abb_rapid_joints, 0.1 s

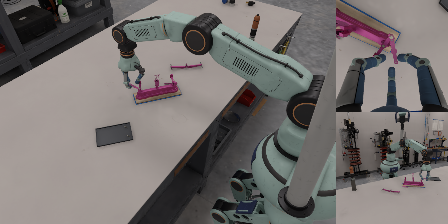R joints -3 60 43 -1 68 -47, 666 40 87, 0 0 -100, 63 77 0, 31, tips 0 -23 146, 20 12 147, -20 12 146. Torso joints 253. Base. Camera -14 649 836, 42 -54 -73, -79 -61 -1
MoveAbsJ [-3.3,60.4,42.9,-0.6,67.7,-47.2], vmax, fine, tool0;
g_MoveTo 31.1;
Set_thumb [0.0,-23.5,146.3];
Set_index [20.5,11.6,146.5];
Set_middle [-20.4,11.8,146.4];
Set_torso [253.1];
Set_base [0.0,0.0,0.0];

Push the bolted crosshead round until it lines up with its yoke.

MoveAbsJ [-3.3,60.2,43.1,-0.6,67.5,-47.0], vmax, fine, tool0;
g_MoveTo 31.5;
Set_thumb [0.0,-23.6,146.4];
Set_index [20.2,11.7,146.7];
Set_middle [-21.1,12.3,146.3];
